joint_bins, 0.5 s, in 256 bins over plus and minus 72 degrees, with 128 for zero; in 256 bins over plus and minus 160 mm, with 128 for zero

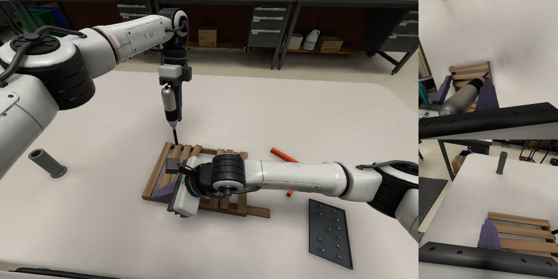R joints 63 16 -90 110 -125 46 9, 333 176 46, 5 71 -70, 100 -6 1, 0. L joints 95 7 -101 32 -73 104 111, 568 161 139, -28 3 -96, 96 -6 -28, 0. Torso joints 301. Base. Head 6 48. Camera 146 7 509, 67 8 -74, 11 -99 0

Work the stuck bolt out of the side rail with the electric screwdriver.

128 128 128 128 128 128 128 0 128 128 128 128 128 128 128 1 128 128 128 128 128 128
